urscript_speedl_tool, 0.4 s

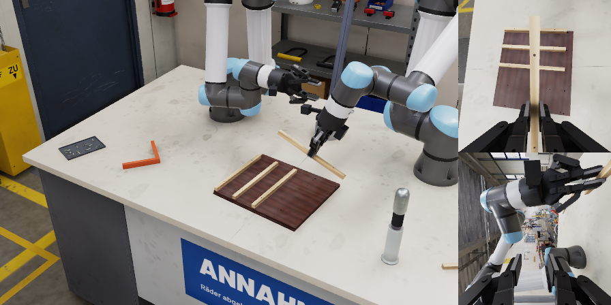R 251 728 1510, 79 0 -61, 0 100 0, 42. L 241 844 1341, -35 93 12, 53 9 84, 12. Camera 1026, -1 54 84, 100 2 0

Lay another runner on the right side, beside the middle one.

speedl(in_tool([0.000, 0.000, 0.000, 0.00, 0.00, 0.00]), a=5) # right
rq_move(130) # right
speedl(in_tool([0.001, -0.013, 0.043, -0.06, -0.15, 0.72]), a=5) # left
rq_move(252) # left
